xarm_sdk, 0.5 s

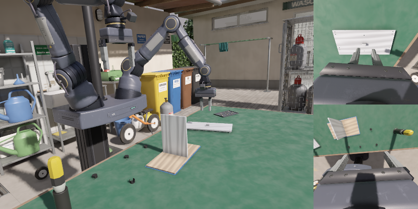R 399 -198 420, 0 0 -100, 0 -100 0, 110. L 454 379 123, 0 0 -100, -98 -18 0, 34. Base. Camera 954 -698 436, -61 76 -23, 79 61 -7
right.set_servo_cartesian([398.7, -198.3, 419.7, 180.0, 0.2, -0.1])
right.set_gripper_position(850)
left.set_servo_cartesian([454.1, 379.0, 122.5, -179.9, -0.1, -79.7])
left.set_gripper_position(264)
base.move(0.0, 0.0, 0.0)

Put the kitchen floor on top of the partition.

right.set_servo_cartesian([398.8, -198.0, 419.7, 180.0, 0.2, -0.1])
left.set_servo_cartesian([458.2, 390.1, 57.0, -179.8, -0.1, -74.7])
